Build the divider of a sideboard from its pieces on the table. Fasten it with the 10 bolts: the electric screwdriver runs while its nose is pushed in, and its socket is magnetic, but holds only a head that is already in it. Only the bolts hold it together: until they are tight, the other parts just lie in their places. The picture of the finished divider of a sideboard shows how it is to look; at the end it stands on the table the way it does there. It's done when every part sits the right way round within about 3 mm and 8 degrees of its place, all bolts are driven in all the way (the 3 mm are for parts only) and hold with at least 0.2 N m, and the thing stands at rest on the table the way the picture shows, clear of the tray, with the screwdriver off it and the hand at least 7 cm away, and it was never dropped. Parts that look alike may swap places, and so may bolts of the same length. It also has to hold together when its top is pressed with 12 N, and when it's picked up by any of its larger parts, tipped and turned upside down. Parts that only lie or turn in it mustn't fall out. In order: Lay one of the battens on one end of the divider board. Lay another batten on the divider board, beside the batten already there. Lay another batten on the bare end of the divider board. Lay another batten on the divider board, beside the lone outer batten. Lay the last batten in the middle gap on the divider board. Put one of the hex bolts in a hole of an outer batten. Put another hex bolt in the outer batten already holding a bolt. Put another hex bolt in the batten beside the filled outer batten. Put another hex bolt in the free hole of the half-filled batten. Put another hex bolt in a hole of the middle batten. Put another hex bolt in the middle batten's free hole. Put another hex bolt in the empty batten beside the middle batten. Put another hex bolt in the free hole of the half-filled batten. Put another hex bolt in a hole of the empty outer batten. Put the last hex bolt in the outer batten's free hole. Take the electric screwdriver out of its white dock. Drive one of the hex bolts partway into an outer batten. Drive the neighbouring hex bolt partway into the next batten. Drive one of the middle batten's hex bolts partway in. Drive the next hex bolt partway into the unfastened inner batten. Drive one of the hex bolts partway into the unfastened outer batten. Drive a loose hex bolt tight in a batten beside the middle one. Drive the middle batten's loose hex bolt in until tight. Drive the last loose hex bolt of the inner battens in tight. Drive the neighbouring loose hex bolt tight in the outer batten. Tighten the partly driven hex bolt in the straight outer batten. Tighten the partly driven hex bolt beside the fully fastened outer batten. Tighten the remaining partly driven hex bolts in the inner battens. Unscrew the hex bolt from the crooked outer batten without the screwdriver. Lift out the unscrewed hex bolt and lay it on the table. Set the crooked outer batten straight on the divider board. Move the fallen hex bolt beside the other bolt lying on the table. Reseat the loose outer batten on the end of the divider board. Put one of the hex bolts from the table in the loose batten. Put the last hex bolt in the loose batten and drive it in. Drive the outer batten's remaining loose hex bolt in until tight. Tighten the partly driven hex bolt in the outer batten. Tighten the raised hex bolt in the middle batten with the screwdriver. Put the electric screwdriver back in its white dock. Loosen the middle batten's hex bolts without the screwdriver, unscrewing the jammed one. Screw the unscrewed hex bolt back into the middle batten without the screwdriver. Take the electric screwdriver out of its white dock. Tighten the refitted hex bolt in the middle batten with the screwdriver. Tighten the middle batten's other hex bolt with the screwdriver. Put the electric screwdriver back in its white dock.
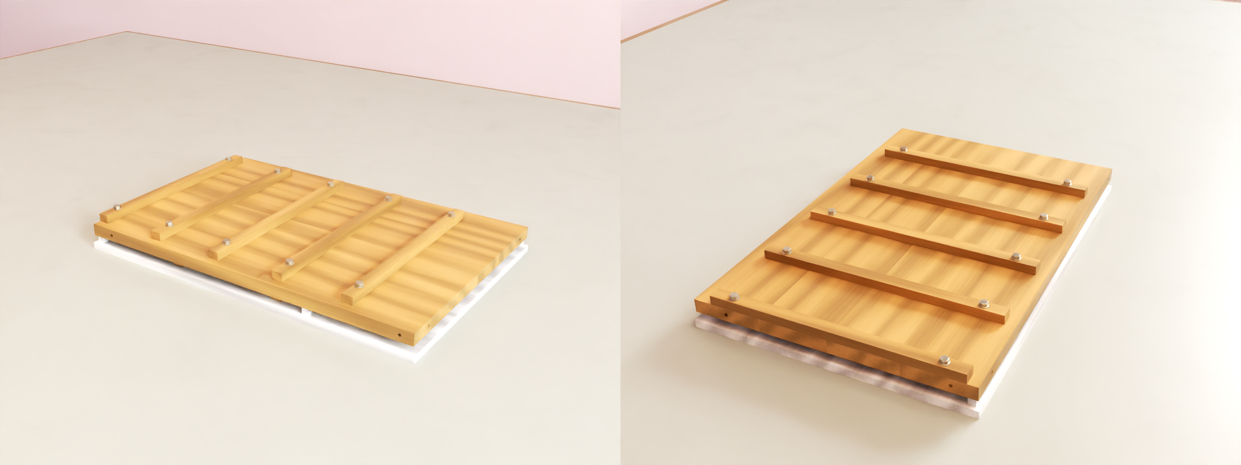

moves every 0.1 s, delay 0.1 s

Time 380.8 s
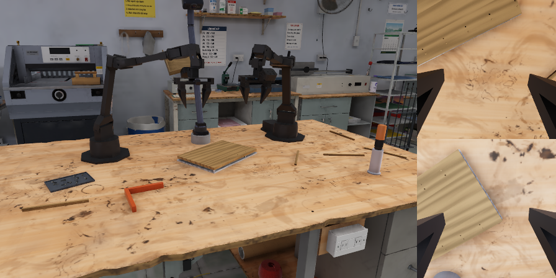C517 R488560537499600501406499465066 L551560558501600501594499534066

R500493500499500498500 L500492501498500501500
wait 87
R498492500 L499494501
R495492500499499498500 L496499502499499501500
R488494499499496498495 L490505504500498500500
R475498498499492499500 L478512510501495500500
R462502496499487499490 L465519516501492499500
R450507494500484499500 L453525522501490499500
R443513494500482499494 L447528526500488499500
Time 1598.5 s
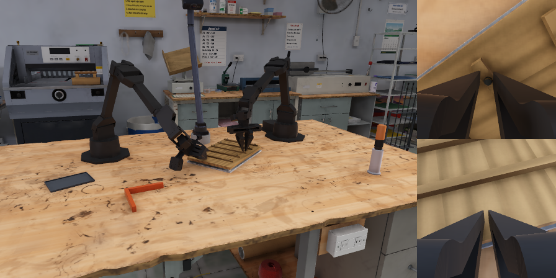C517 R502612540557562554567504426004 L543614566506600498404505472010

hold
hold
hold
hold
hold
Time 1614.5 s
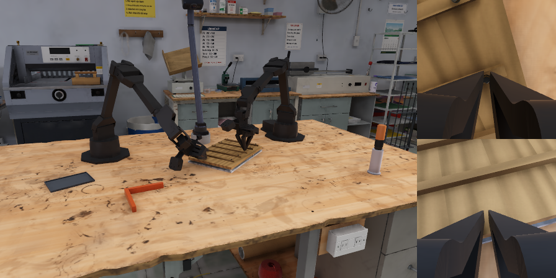C517 R502612540557562554567504425004 L544613566511599498553493416005

hold
hold
hold
hold
hold
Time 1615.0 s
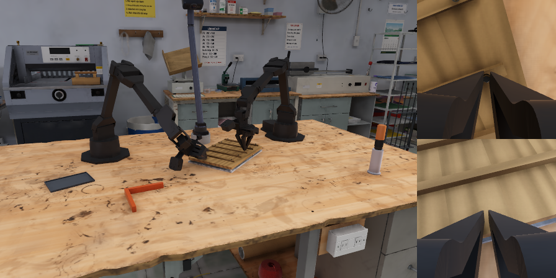C517 R502612540557562554567504425004 L544613566511599499553493416005

hold
hold
hold
hold
hold
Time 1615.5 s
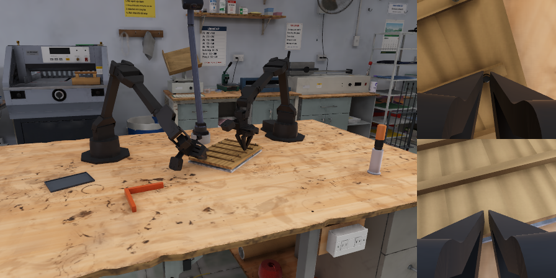C517 R502612540557562554567504425004 L544613566511599499553493416005

hold
hold
hold
hold
hold
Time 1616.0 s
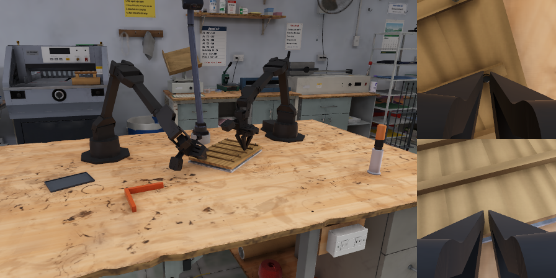C517 R502612540557562554567504425004 L544613566511599499553493416005

hold
hold
hold
hold
hold
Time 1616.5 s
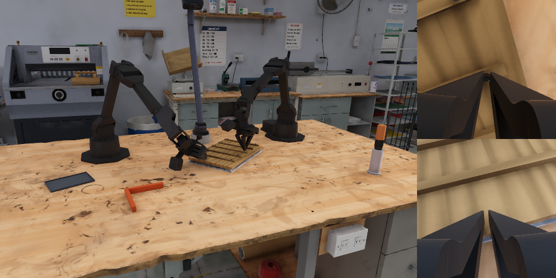C517 R502612540557562554567504425004 L544613566511599499553493416005

hold
hold
L497495498
hold
hold
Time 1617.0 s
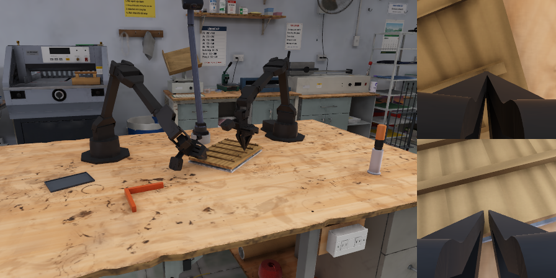C517 R502612540557562554567504425004 L544612566510599498553493415000

hold
hold
hold
hold
hold
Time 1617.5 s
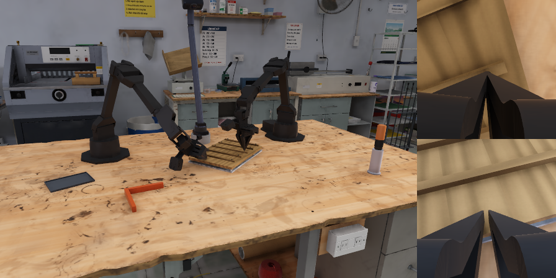C517 R502612540557562554567504425004 L544612566510599498553493415000

hold
hold
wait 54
L497495498499501501514
R504487499499500497500 L497491498498501502506
R504482498 L496485497498500502512
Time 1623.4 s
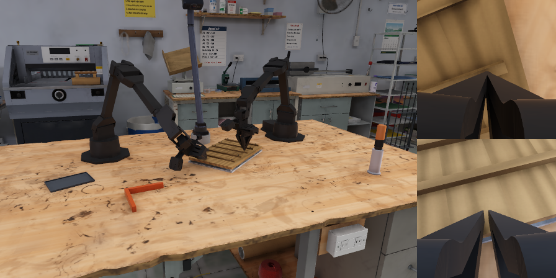C517 R502612540557562554567504426004 L544612566511599498553493415001

R505478498 L496480497497500503500
R505474498498500496500 L496476497497500503540
R505470498 L496474497497500505500
R504468499497499496500 L496472497497500506538
R503470500498498496500 L497473497496500507500
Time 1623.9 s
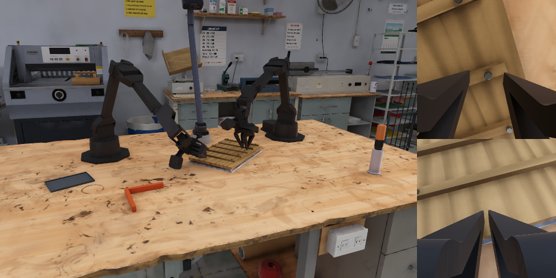C517 R502609540557562554566504425004 L544610566510599499552494415035

R504473500 L497475496496499506500
R504476500 L498479497
hold
hold
hold
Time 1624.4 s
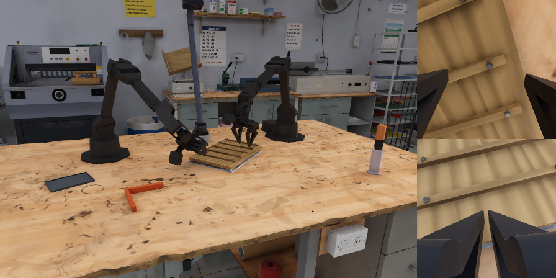C517 R502606541556561555567504426004 L543607566507600498553495415060

hold
hold
hold
hold
hold
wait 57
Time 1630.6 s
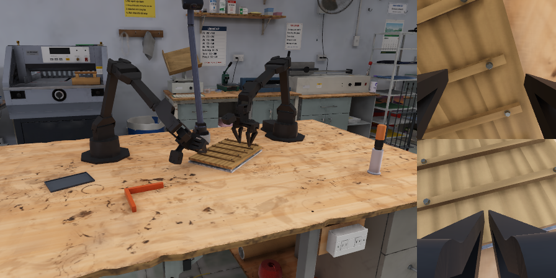C517 R502605541557561555568504426004 L543607566506600498553495415060

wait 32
R504488499
R504493500499500499500
R507497502500500499500
R510499504500499499500
R514501504499498499500
R515502504499498498500
R512504503
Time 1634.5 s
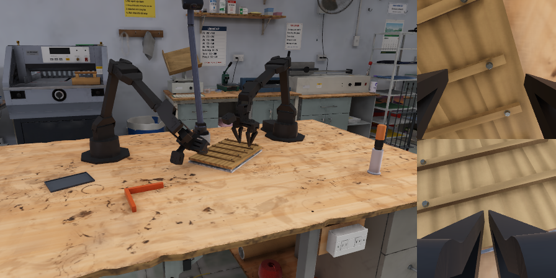C517 R503606542555561556568505427004 L543607566506600498553495415060

R507508503
R505509501499500499500
R503507501
R502505501
R502502501
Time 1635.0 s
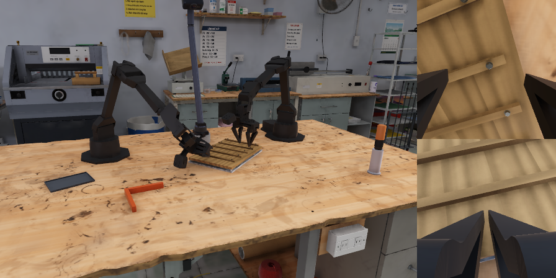C517 R505611543555562556569504428004 L543607566506600498553495415060

R502501501
R500502500
R499504500499500501500
R497507500
R497509500
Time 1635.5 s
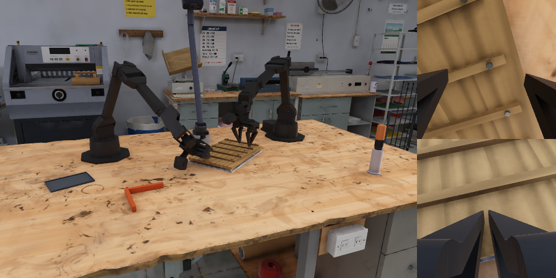C517 R505612543555562556569504428004 L543607566506600498553495415060

R496509500499500502500
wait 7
L499490498498500503477
L501495498
L502501499499500502460
L503506499499499502468
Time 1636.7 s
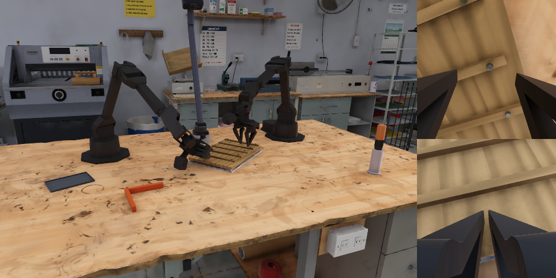C517 R506612543555562556569504428004 L544607566506600498553495415041

L503507499
hold
L501502498
hold
hold
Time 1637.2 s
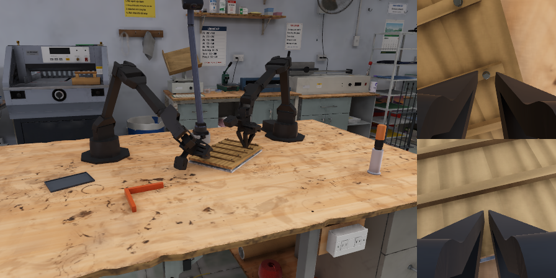C517 R506612543555562556569504428004 L545610566505600498554495416014

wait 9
L499499499
L499500499
L499502499
L498503499500500500503
L498503499
L498503499499500500496
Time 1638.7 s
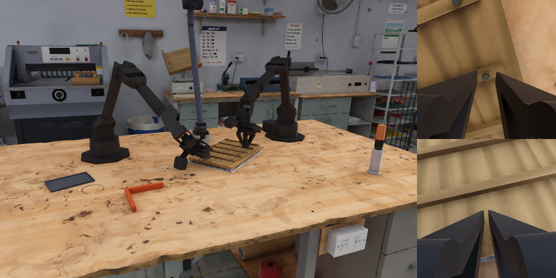C517 R506612543555562556569504428004 L545612566505600498554496416017

L498502499
L498503499
L498503499
hold
L498497498499500501500
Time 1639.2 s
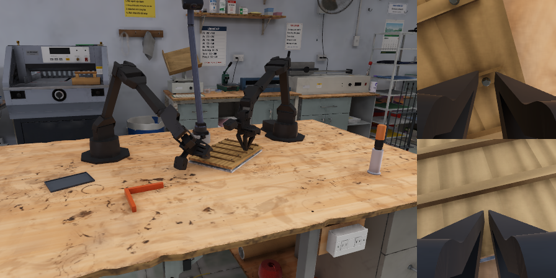C517 R506612543556562556569504428004 L544613566506600498554495416013

L497493497498500502500
L497492497
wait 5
L497492497498500502487
hold
hold
hold
hold
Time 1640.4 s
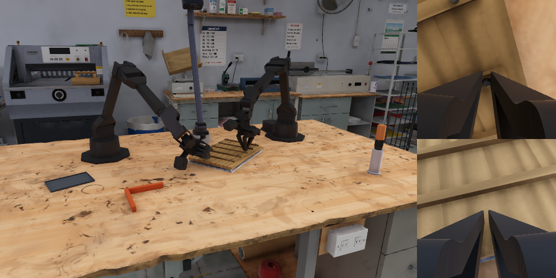C517 R506612543556562556569504428004 L544614566505600498553495416007

hold
hold
hold
hold
hold
